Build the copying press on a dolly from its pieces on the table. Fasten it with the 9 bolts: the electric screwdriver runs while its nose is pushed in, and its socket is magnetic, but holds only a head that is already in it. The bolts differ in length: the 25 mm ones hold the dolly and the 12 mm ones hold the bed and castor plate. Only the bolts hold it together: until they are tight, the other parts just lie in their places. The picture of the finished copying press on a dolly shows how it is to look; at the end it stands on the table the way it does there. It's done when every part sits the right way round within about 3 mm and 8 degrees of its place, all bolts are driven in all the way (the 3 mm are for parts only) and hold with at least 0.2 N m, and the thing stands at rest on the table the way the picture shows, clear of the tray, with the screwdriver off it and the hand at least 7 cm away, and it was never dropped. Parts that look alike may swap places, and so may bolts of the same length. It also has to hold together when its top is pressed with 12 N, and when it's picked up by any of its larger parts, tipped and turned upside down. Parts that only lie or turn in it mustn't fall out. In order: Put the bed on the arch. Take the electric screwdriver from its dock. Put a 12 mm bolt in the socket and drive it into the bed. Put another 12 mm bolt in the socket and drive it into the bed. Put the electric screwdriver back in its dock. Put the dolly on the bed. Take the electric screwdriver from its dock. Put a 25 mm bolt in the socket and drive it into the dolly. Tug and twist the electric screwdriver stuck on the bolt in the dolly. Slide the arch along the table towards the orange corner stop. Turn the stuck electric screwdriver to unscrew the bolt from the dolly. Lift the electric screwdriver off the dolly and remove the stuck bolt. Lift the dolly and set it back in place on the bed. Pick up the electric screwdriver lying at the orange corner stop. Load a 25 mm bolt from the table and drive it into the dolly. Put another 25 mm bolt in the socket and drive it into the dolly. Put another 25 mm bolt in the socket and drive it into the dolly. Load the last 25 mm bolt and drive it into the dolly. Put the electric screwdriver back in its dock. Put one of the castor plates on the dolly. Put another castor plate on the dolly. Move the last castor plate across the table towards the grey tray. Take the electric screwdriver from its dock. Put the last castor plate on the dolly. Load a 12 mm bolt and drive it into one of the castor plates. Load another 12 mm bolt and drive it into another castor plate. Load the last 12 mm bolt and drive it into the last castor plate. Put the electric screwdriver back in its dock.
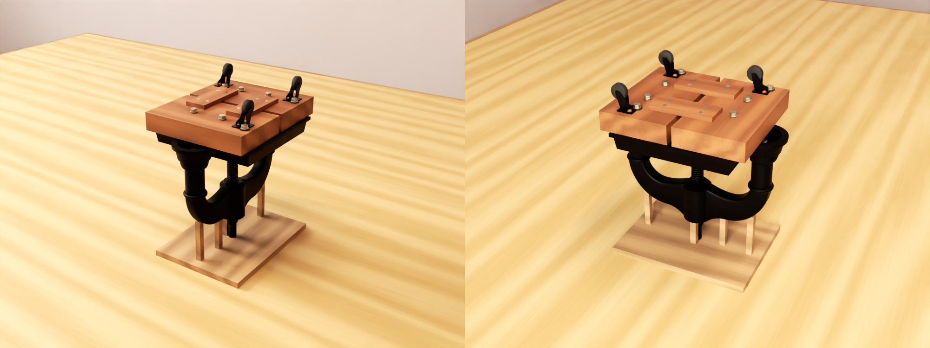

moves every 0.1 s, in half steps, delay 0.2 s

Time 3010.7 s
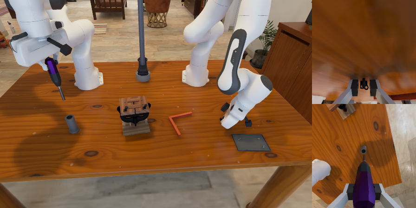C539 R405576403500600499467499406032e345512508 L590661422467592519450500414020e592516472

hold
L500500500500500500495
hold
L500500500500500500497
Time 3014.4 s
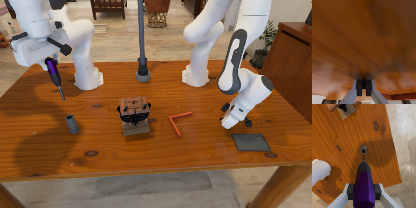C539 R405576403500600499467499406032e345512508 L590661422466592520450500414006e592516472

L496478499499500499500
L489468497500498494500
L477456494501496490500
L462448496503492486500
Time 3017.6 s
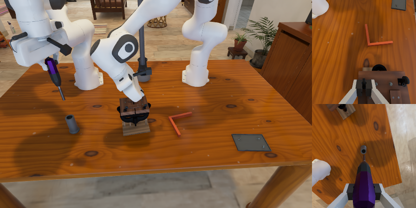C539 R405576403500600499467499406032e345512508 L487621423557581512520500402006e542517475

hold
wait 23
L501502501
L501506501
L500506500
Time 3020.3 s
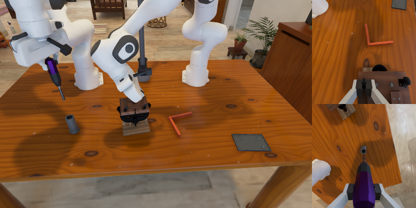C539 R405576403500600499467499406032e345512508 L487622423557581512520500402006e542517475

L500506500
L500504500
L500504500
L500504500
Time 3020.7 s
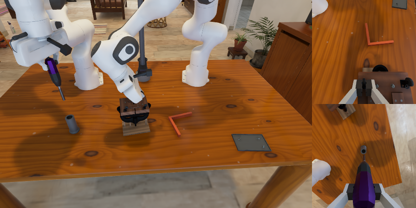C539 R405576403500600499467499406032e345512508 L487623423557581512520500402006e542517475

hold
hold
hold
hold
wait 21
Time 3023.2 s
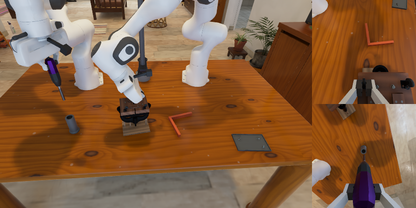C539 R405576403500600499467499406032e345512508 L487623423557581511520500402006e542518475

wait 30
L500502500
L500500500
L501498499
L501494499
hold
L501496501
L504498501
L504498501
L504500501
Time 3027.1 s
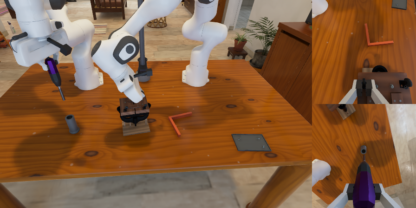C539 R405576403500600499467499406032e345512508 L487622423557581512520500402006e542517475

L506500503
L506500503
L504500501
L503500500
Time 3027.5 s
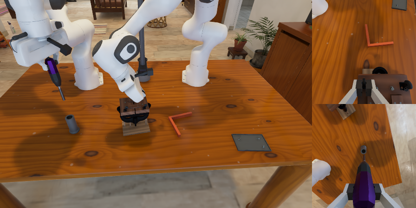C539 R405576403500600499467499406032e345512508 L488622423557581511520500402006e543516476

L503500500
hold
L500502500
L499504499
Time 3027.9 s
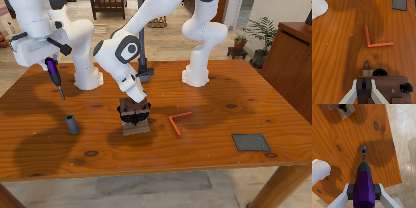C539 R405576403500600499467499406032e345512508 L489622424557581512520500402006e543516476

hold
L500504500
L500504500
L500504500
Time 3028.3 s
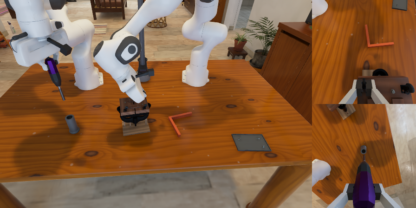C539 R405576403500600499467499406032e345512508 L489623423557581512520500402006e543516476

L500504500
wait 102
L500502500
L500500500
L500496500
L500494500
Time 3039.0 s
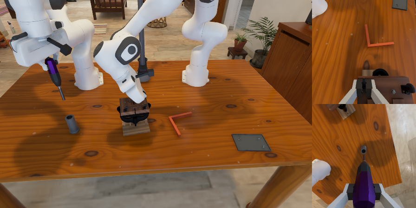C539 R405576403500600499467499406032e345512508 L489623423557581512520500402006e543516476

L499494501
L497496500
L494498500
L494500500
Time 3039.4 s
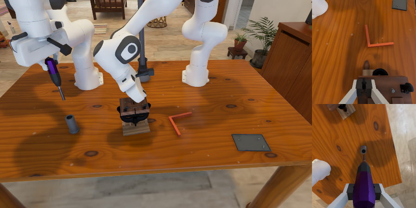C539 R405576403500600499467499406032e345512508 L489622424557581512520500402006e543516476

L496500499
L496500499
L496500499
L496502499
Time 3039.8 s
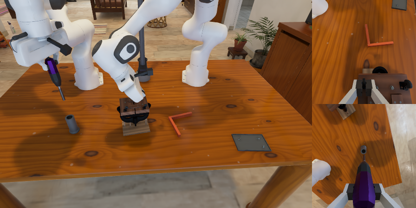C539 R405576403500600499467499406032e345512508 L488622423557581511520500402006e542517476

L497500497
L499500499
L499500499
hold
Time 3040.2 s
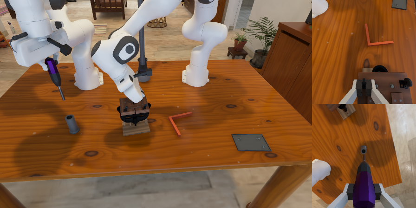C539 R405576403500600499467499406032e345512508 L487622423557581512520500402006e542517475

L500504500
hold
L500504500
L500504500
hold
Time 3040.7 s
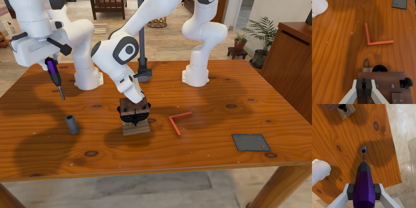C539 R405576403500600499467499406032e345512508 L487623423557581512520500402006e542517475

L500506500
hold
hold
hold
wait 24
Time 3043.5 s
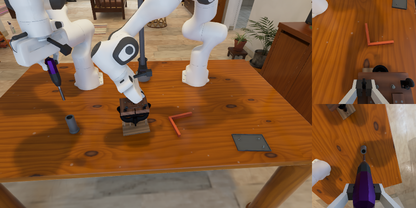C539 R405576403500600499467499406032e345512508 L487623423557581512520500402006e541518475

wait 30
L499502499
L499500499
L499498499
L499496499
L500496497
hold
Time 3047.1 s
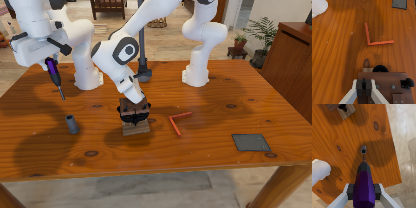C539 R405576403500600499467499406032e345512508 L487623423557581512520500402006e541518475

L501500499
hold
hold
L500502500
L500504500
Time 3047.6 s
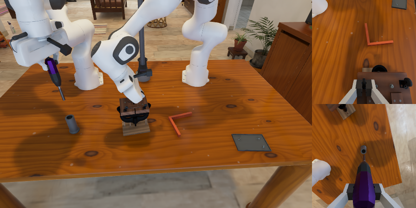C539 R405576403500600499467499406032e345512508 L487623423557581512520500402006e542517475

hold
L501506501
hold
hold
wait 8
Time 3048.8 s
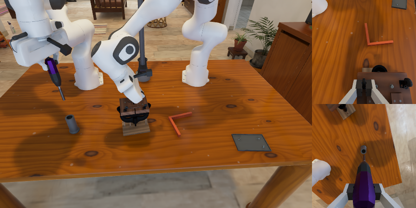C539 R405576403500600499467499406032e345512508 L487623423557581511520500402006e542517475

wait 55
L500504503
hold
hold
hold
hold
L499506501
hold
hold
hold
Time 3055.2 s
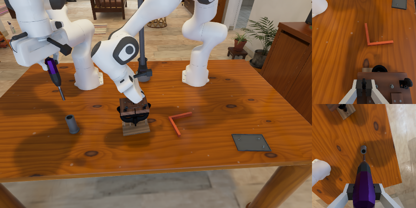C539 R405576403500600499467499406032e345512508 L487623423557581512520500402006e542518475

hold
hold
L500504500
hold
L500504503
hold
hold
hold
L500506503
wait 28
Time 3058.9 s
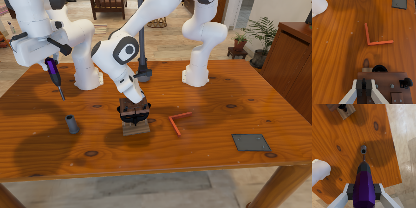C539 R405576403500600499467499406032e345512508 L487623423557581511520500402006e542517475

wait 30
L501504501
L501502501
L501498501
hold
hold
hold
hold
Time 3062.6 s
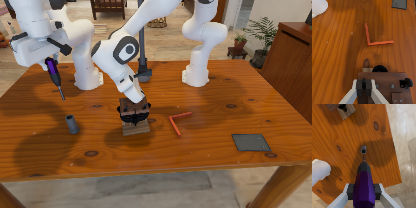C539 R405576403500600499467499406032e345512508 L487622423557581512520500402006e542517475

L501502499
hold
L500504500
hold
hold
L500502500
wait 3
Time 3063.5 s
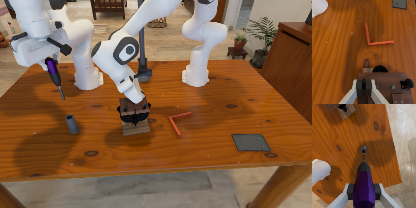C539 R405576403500600499467499406032e345512508 L487623423557581512520500402006e542517475

hold
hold
hold
hold
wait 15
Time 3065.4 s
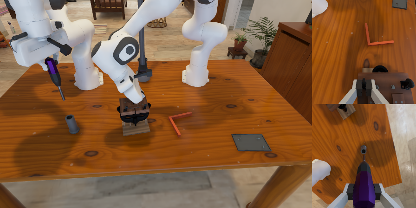C539 R405576403500600499467499406032e345512508 L487623423557581512520500402006e542517475

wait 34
L500502500500500500514
L500502500500500500508
hold
L500500500
hold
L500498500
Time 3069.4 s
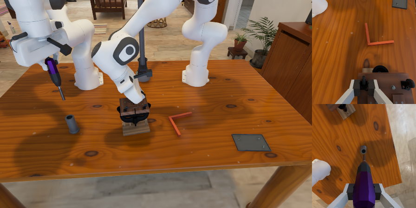C539 R405576403500600499467499406032e345512508 L487623423557581512520500402014e542518475

L500496500
L500490500
L499484499
L499476499
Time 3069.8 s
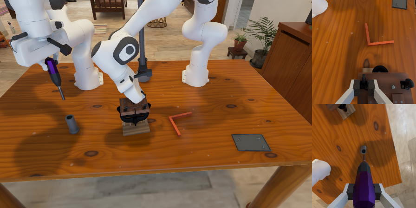C539 R405576403500600499467499406032e345512508 L487623423557581512520500402014e542517475

L500472500
L500474500
L501482501
L499490501
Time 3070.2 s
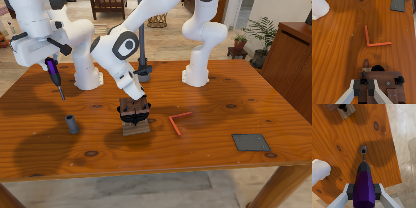C539 R405576403500600499467499406032e345512508 L487617423557581511520500402014e543516477

hold
hold
hold
hold
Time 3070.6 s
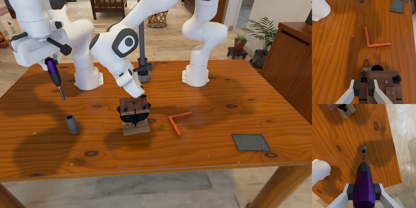C539 R405576403500600499467499406032e345512508 L487616423557581512520500402014e543515478

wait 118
L500498500
L500496500500500503506
L503494500499500507500
L503492500497500511500
L503490500496500518500
L503490500496500524500
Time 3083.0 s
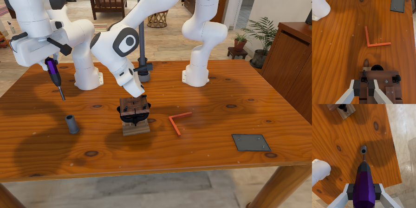C539 R405576403500600499467499406032e345512508 L487615423554583511520500402020e545513479

L506494500495500531500
L504498501493500535500
L506500500493500538500
L506502500493500538500
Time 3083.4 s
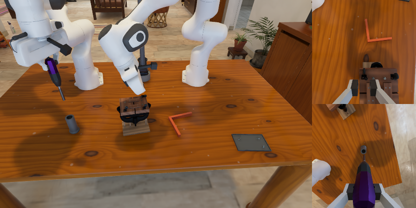C539 R405576403500600499467499406032e345512508 L488613423541591508519500402020e549509485

L506502500493500538500
L506502500493500538500
L507502499493500538500
L507502501492500540500
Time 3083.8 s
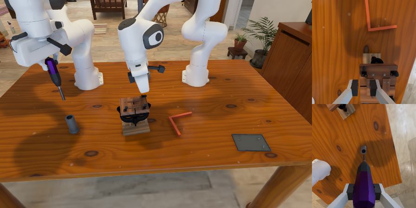C539 R405576403500600499467499406032e345512508 L489614423511599503519501402020e556502496

L504504501492500540500
L504506499493500538500
L503508500495500534500
L500512500493500530500
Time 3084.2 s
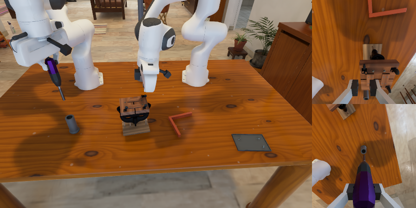C539 R405576403500600499467499406032e345512508 L490614424486599498518501402020e558500502

L497514500494500523500
L499516501497498517500
L497512500499498510500
L499512501499500504500
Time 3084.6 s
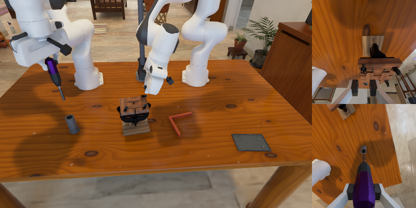C539 R405576403500600499467499406032e345512507 L490617423464593494518500402020e558500503

L500508500
hold
hold
hold
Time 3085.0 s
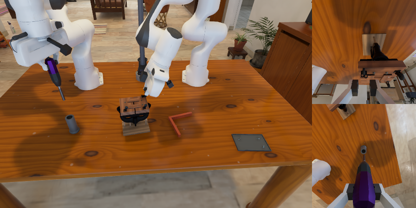C539 R405576403500600499467499406032e345512508 L490619423460591493518500402020e557501501

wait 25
L499502499
L497506500
L497512500
L496520501
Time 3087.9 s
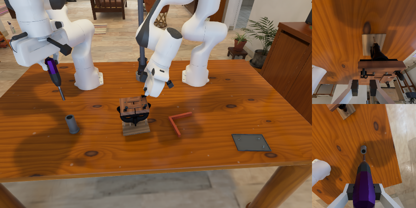C539 R405576403500600499467499406032e345512508 L490619423460591493518500402020e557501501

L494522500
L494518500
L499512499
L500508500
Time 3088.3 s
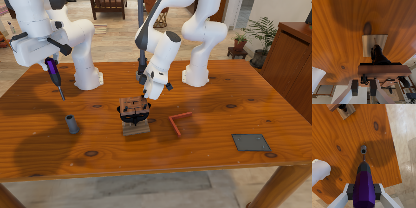C539 R405576403500600499467499406032e345512508 L489623423460591493518500402020e556502497

hold
hold
L499500499
L499500499500500500491
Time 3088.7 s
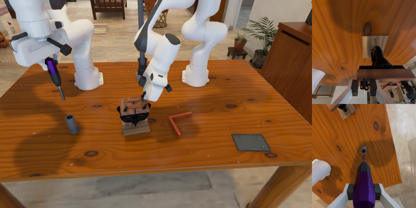C539 R405576403500600499467499406032e345512508 L489625423460591493518500402020e556503495

L500500500
L501500501500500500493
L500500500500500500495
hold
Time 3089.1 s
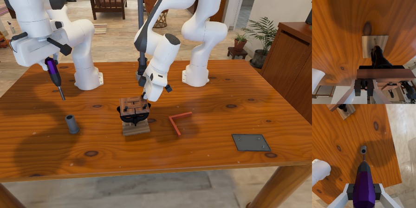C539 R405576403500600499467499406032e345512508 L488625423460591493518500402007e556503495

L500500500500500500497
hold
hold
hold
hold
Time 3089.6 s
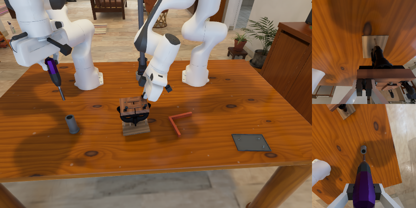C539 R405576403500600499467499406032e345512508 L488625423460591493518500402006e556503495

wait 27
L500496500
L500492500501500499500
L500490500501500496500
L501490501503500491500
L501488501503500486500
L500488500503500480500
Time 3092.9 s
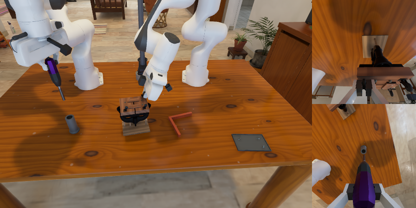C539 R405576403500600499467499406032e345512508 L489623423461592493518501402006e556502496

L500492500504500473500
L501496501505502469500
L500496500507502467500
L500496500507500467500
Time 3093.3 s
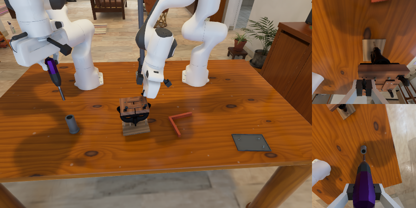C539 R405576403500600499467499406032e345512508 L489621423475597496519501402006e557502498

L501496499505500466500
L500496500505500466500
L500498500507500465500
L500496500507500465500
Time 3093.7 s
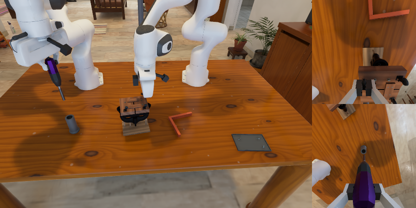C539 R405576403500600499467499406032e345512507 L489621423500600500518500402006e555503495

L501496501507500465500
L499496501505500466500
L499498501505500466500
L500496500507500465500
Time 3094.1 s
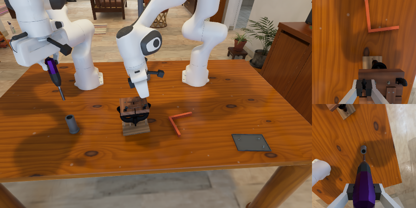C539 R405576403500600499467499406032e345512507 L489620423525597505519500402006e551506489

L499498501508502466500
L496502501505502469500
L499506501504500473500
L499508501504500479500
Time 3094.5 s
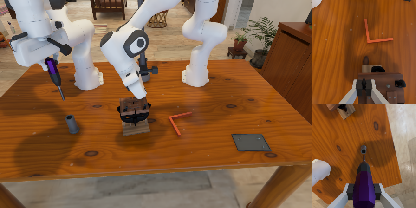C539 R405576403500600499467499406032e345512507 L489619423548587509519500402006e545511482

L499510501506500486500
L499508501503500491500
L500506500
L499504501
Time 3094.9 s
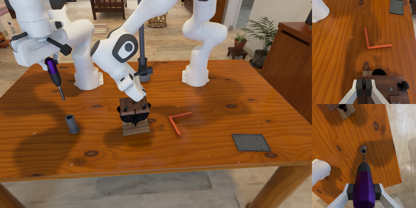C539 R405576403500600499467499406032e345512507 L489620423562578512519500402006e539517478

hold
hold
L500500500
hold
hold
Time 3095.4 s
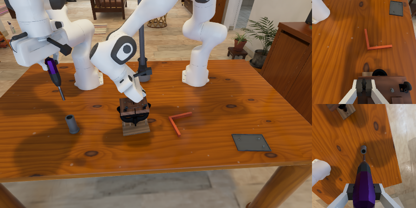C539 R405576403500600499467499406032e345512508 L489621423563577512519500402006e538518477

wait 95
L501498499
hold
L500500500
L500504500
hold
L501504501
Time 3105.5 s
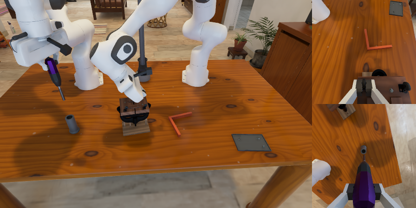C539 R405576403500600499467499406032e345512507 L489621423563577512519500402006e538518477

hold
L500504500
hold
L500504500
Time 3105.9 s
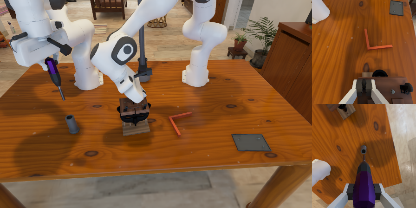C539 R405576403500600499467499406032e345512507 L489622423563577512519500402006e538518477

L499504501
hold
L500504500
L500504500
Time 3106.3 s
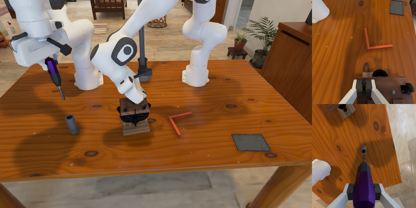C539 R405576403500600499467499406032e345512507 L489623423563577512519500402006e538518476

L501504501
L501504501
L501506501
hold
hold
